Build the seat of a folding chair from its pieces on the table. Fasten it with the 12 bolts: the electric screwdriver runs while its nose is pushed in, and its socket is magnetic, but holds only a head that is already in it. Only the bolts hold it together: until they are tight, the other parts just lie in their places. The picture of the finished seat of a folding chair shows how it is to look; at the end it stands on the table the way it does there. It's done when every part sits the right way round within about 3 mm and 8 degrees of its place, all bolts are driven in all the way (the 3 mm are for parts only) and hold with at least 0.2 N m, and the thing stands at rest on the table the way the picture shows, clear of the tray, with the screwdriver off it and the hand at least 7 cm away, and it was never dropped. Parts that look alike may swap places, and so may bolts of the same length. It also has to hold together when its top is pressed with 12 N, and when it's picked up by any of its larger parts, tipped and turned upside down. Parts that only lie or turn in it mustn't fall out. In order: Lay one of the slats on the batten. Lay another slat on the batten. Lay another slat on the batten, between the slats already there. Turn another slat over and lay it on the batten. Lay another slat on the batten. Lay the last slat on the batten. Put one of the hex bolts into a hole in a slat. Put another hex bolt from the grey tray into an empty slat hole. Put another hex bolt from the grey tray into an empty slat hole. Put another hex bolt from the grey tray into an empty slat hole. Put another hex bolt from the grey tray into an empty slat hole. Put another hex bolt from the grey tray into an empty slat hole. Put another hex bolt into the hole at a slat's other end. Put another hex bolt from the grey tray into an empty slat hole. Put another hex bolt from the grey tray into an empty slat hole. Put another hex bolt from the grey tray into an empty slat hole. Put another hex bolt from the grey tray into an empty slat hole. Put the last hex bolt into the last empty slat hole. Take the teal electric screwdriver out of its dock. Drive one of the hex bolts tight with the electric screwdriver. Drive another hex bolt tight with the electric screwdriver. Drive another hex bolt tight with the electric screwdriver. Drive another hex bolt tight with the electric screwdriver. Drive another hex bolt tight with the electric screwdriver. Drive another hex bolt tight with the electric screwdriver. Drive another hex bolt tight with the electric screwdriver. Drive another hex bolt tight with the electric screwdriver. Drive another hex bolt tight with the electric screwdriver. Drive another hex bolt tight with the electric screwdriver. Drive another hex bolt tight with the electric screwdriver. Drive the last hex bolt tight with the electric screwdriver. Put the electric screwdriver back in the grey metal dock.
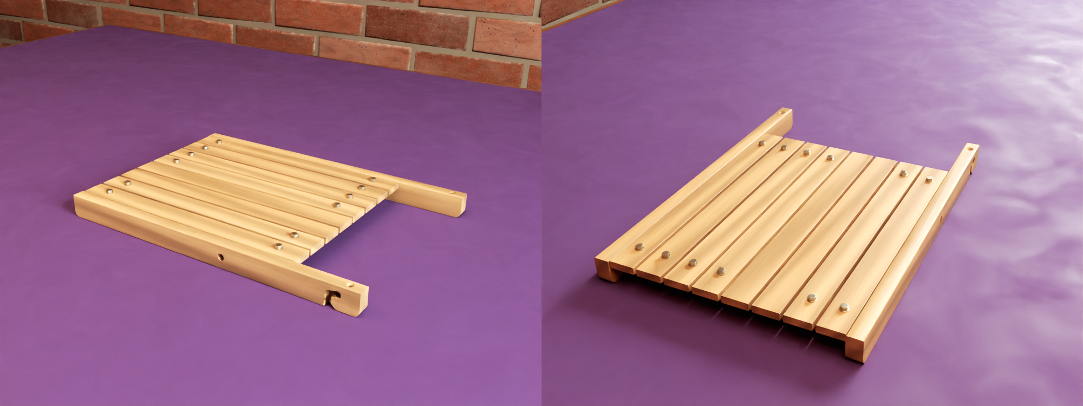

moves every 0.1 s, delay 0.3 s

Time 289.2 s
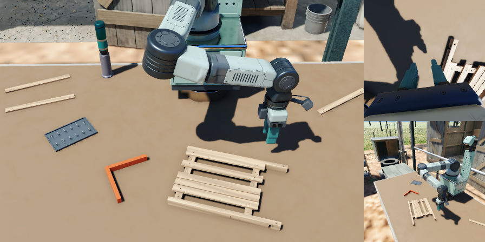C541 R567712473499600499507499400036e488634466

R534500528500490500500
R534500528500491500500e541505500
R535501530500491500500
R534503528500490499500
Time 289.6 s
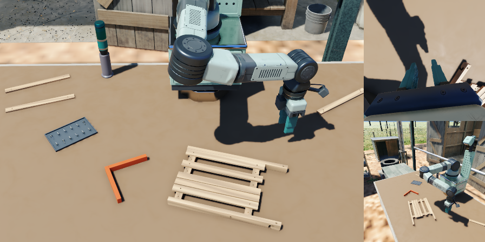C541 R582712485500600500522500402036e505636464

R532505527500490499500e540507506
R531506528500491500500
R531507528500491500500
R529509527500491500500e537509512
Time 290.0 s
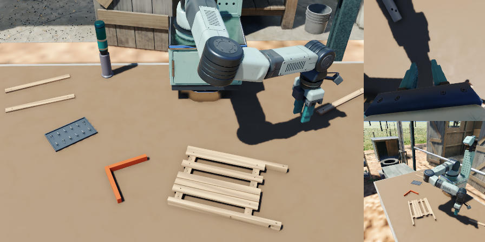C541 R597712497500600500536500407036e524637465

R526510524500492499500
R519510518500494499500
R512509511500497500500
R506508505
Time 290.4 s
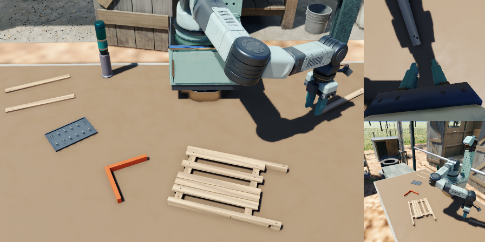C541 R610716509499600499549500413036e542641469

R502505502
R500502500
hold
hold
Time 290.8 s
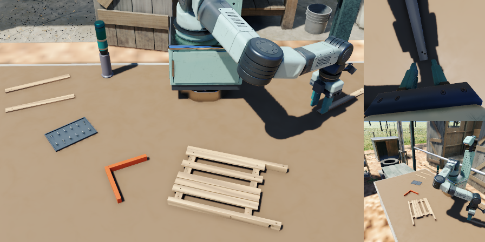C541 R616720515499600500553500416036e549643473

R500500500500499500500
hold
hold
hold
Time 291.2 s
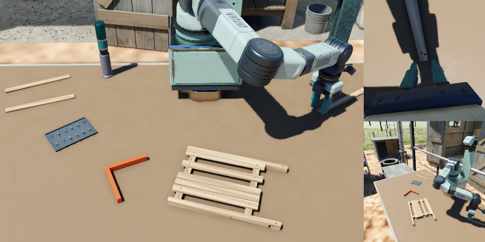C541 R616720515500600500553500416036e549643473

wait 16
R500500500500500500492
R500502500
R499504500
R499506500
R500508500
R500508500
